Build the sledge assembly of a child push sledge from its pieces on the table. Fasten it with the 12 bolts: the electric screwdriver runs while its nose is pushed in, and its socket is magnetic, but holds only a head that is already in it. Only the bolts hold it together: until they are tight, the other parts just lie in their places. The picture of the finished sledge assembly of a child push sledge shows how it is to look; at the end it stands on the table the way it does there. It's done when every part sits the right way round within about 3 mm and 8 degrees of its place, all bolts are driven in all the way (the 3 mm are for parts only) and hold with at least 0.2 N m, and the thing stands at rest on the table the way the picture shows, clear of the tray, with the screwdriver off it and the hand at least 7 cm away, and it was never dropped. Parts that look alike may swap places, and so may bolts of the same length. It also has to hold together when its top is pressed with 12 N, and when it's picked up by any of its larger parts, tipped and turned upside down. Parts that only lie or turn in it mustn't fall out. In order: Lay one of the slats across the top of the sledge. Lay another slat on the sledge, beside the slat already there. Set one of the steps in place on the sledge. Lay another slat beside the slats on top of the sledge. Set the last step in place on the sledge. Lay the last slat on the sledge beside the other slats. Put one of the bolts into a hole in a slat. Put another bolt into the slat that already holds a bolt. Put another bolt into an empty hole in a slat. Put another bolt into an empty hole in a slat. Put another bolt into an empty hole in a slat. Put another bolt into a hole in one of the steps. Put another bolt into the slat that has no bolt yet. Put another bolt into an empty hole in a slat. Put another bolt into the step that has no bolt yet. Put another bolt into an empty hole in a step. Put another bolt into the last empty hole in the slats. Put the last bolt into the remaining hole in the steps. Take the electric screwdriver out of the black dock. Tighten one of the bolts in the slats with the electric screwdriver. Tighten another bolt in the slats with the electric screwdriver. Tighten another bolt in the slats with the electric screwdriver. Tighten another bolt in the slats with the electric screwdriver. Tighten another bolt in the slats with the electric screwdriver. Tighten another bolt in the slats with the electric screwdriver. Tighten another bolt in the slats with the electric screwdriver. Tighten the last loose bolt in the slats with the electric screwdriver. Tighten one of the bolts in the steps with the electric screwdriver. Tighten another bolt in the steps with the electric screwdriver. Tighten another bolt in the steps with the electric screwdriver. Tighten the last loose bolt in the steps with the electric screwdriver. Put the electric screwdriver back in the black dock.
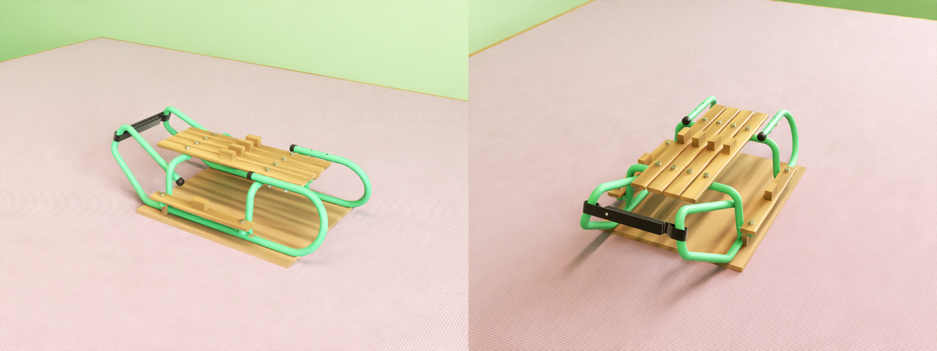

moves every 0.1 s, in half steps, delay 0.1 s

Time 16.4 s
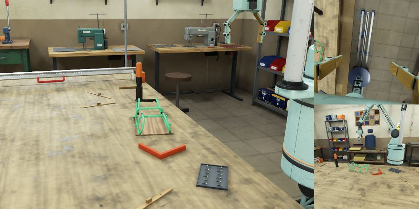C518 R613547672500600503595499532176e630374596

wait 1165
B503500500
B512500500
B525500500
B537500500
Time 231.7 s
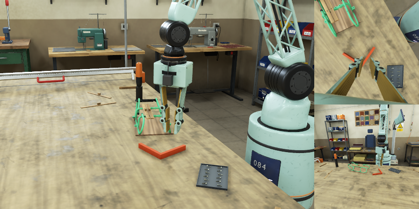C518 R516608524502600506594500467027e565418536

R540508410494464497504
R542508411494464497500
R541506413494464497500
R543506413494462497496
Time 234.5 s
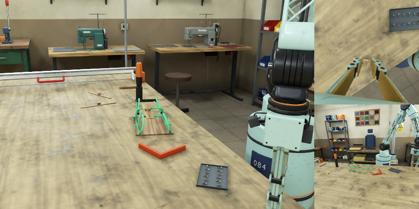C518 R577618429498600503543498590033e595427476

hold
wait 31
R500502500
R501512499
R503524500500498500500
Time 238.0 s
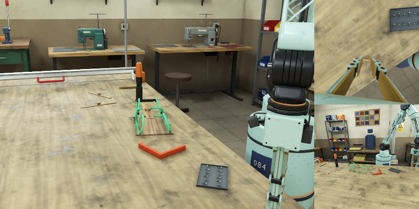C518 R577619429498600503543498590033e595428475

R504536498
R504544498499498501500
R503540497
R501524499499500501477
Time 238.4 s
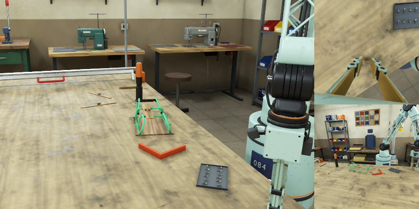C518 R578627429498600503541498591033e593433467

R500510500
hold
hold
hold
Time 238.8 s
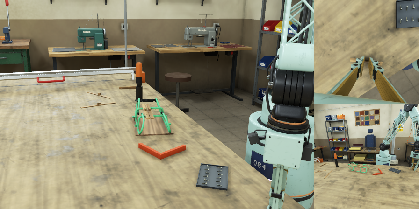C518 R578629429497600503542498591017e592434466

hold
R500500500500500500492
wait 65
R499492501
R499478501
R486460512500498500500
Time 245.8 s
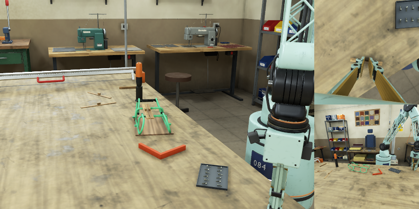C518 R577626429497600503542499591016e593432468

R467450527500496500500
R446450545501494499500
R428458556503494500500
R418466561503494500500
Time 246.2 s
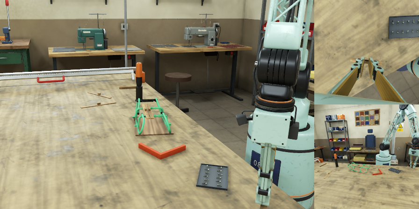C518 R567616438498600502538499593016e589425482

R416472561503494503500
R414474563504494504500
R414472563504492504500
R416470561504492504500
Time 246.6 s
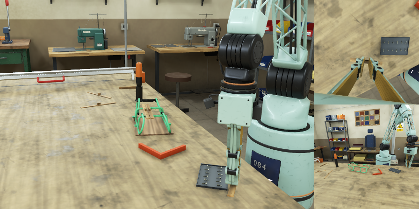C518 R549609451499600501532499595016e582422496

R416472561504494504500
R416472564504494504500
R414472566504492504500
R413474567504492504500
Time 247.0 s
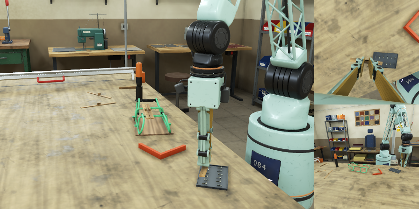C518 R530603465499600500527500596016e576419508

R412474569504492504500
R415474571504492504500
R420476574504492504500
R423480576504492504500
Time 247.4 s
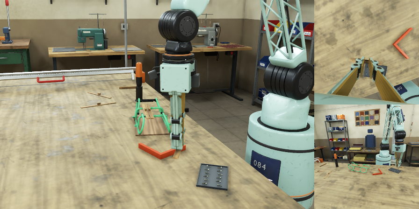C518 R513597480500600500521500598016e571419518

R425482581506492505500
R431486583504492504500
R437488586504492504500
R440492591506492503500
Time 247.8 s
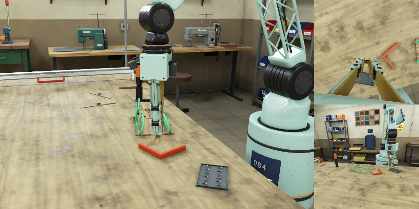C518 R498594497499600499515501599016e566419528

R444494595506492503500
R447500598504492504500
R455504602504490504500
R462510605506490503500
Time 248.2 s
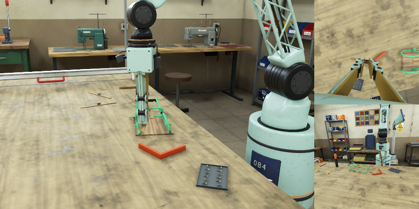C518 R487593518498600499508502600016e560420537

R469514606506492503500
R473518608506492503500
R479518607506492503500
R483520609506492503500
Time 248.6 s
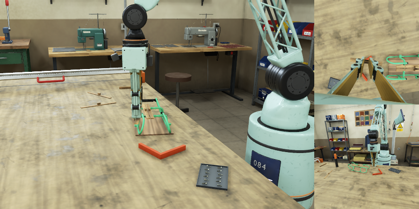C518 R481596541498600498501502600016e555421548

R485522610506490500500
R485524610506490500500
R487522607506492500500
R490520607506492503500
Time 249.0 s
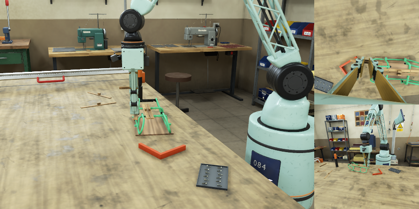C518 R478601564498600498494502600016e550424560

R489522608506492503500
R488524610504492501500
R489522611506492500500
R492524605506492500500
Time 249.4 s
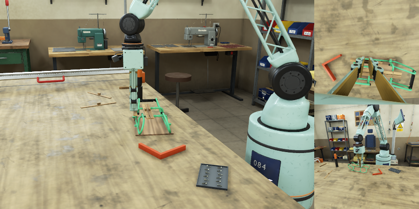C518 R476605588498600498488502599016e545428573

R494528591506492503500
R495538565
R497550530506498500500
R499550504
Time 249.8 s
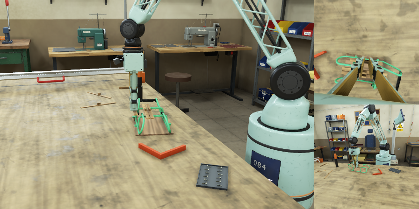C518 R475613602498600498484502599016e539434582

R499538499
R501518499
R500508500
hold
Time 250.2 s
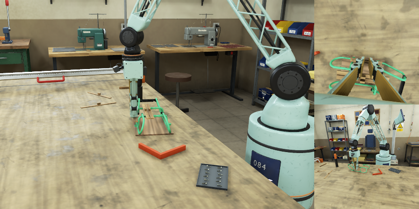C518 R475618601498600500484500599016e536436582

hold
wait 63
R499502499
R499508499
R497512497
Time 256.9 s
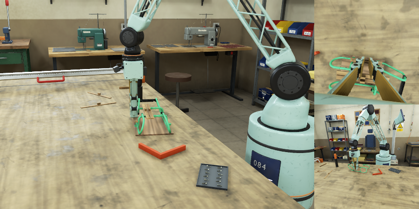C518 R475619601498600500484500599016e535437582

R497514497
R499512499
R500510500
R501506499
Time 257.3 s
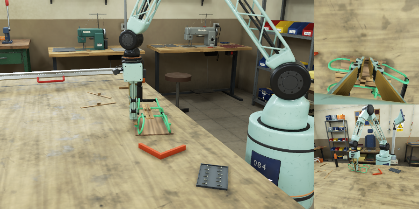C518 R474621601498600500484500599016e533438583

hold
hold
hold
hold
